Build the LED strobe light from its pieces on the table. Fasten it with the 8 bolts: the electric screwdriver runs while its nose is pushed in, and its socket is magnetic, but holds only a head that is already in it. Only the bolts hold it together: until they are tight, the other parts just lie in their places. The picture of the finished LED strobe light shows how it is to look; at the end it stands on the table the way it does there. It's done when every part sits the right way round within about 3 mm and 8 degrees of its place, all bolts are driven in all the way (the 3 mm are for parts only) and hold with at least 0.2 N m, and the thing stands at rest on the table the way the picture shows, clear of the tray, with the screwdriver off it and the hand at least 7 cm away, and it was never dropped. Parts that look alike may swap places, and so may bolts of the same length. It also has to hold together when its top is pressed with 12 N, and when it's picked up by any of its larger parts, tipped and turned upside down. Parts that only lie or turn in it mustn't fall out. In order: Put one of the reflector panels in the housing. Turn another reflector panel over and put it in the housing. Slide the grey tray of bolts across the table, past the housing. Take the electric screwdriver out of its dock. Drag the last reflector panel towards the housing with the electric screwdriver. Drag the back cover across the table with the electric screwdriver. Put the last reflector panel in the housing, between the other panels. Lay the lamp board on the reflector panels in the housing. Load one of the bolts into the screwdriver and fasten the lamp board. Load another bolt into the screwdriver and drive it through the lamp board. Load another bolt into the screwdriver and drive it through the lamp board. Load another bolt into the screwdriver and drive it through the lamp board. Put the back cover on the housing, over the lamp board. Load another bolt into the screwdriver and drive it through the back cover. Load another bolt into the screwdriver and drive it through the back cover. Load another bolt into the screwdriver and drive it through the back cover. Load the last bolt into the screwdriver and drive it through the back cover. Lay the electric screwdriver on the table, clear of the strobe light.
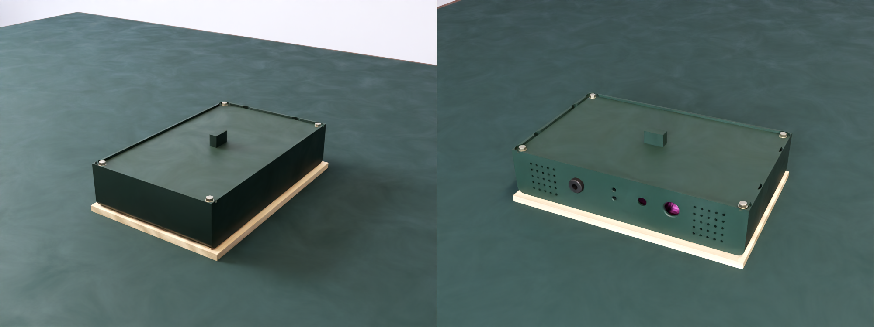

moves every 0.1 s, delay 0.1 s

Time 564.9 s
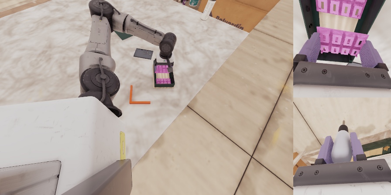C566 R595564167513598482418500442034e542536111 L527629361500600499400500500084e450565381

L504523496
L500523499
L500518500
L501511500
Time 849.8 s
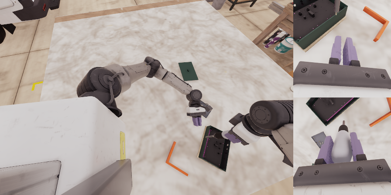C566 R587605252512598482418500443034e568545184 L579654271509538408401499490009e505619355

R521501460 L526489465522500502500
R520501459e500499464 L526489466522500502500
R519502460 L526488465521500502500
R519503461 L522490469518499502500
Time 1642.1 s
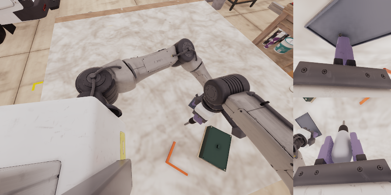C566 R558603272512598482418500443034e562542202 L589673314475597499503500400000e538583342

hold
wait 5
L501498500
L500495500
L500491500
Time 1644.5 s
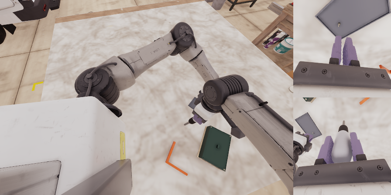C566 R558604272512598482418500443034e562542202 L592659313494600500503500400008e534571350

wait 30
L500501500
L499504501
L497509502500501501500
L494519504500502503500
L493526505500503505500
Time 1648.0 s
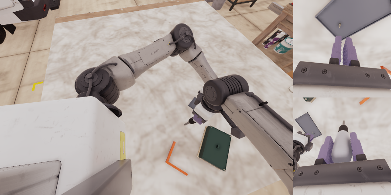C566 R558604272512598482418500443034e562542202 L590663314492600500502500400008e534574349

L493527505500503505500
L494524504500503504500
L496519503
L498512501
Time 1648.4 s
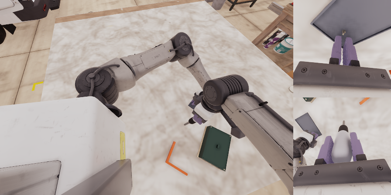C566 R558604272512598482418500443034e562542202 L588672316486599500498500400008e535579348

L499506500500500500500
L500503500
hold
hold
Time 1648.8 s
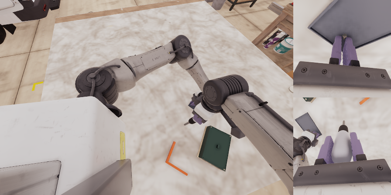C566 R558604272512598482418500443034e562542202 L588675316486599500498500400008e535582347

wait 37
L501500500
L502500500
hold
hold
L501501500500500500497
hold
hold
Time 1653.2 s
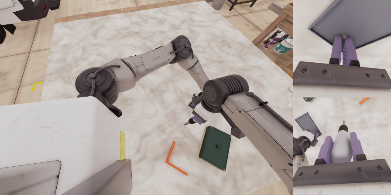C566 R558604272512598482418500443034e562542202 L588675316486599500498500400008e535582346

hold
L500501499500500500497
hold
hold
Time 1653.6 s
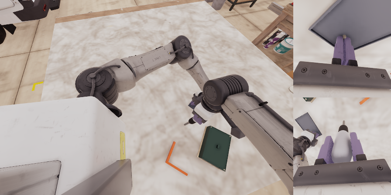C566 R558604272512598482418500443034e562542202 L588675316486599500498500400002e535582346

L499501500500500500506
hold
hold
hold
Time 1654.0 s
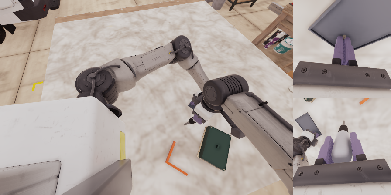C566 R558604272512598482418500443034e562542202 L588675316486599500498500400002e535582346

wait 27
L500500500
L500496500
L502493499500500499500
L510494497499500494500
L515498495499500490500
L511503496500500493500e503498497
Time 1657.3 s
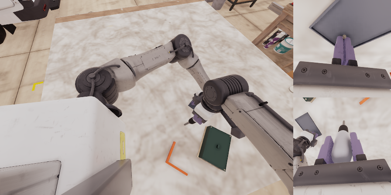C566 R558604272512598482418500443034e562542202 L590673315490599500498500400002e535581347

L504507498
L501506500500500499500
L500503501
L500501501
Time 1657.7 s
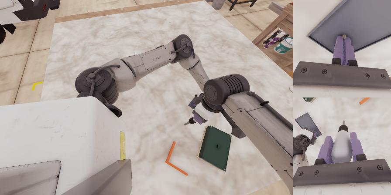C566 R558603272512598482418500443034e562542202 L592675314496600500498500400002e536580346

hold
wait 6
L500501500500500500515
L500501500500500500507
hold
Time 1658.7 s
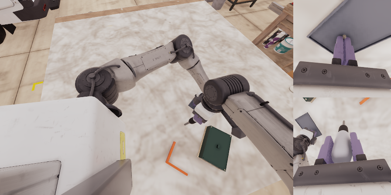C566 R558604272512598482418500443034e562542202 L593675314497600499498499400002e536581346

hold
hold
hold
hold
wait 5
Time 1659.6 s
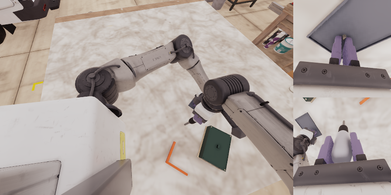C566 R558604272512598482418500443034e562542202 L592675314497600500498499400008e536581346

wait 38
L500500500
L500499501
hold
L501501500
L501501499500500500497
L500501499
hold
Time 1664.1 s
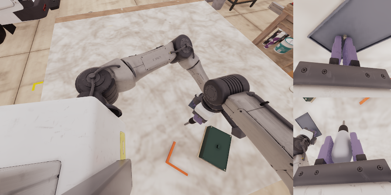C566 R558604272512598482418500443034e562542202 L593675315497600500498500400008e536581346

hold
L500501499500500500497
hold
hold
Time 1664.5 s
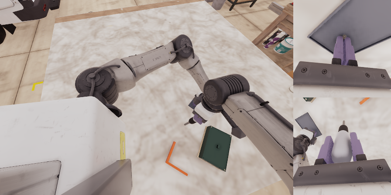C565 R558604272512598482418500443034e562542202 L593675315497600500498500400002e536581346

L500501499500501500504
hold
hold
hold
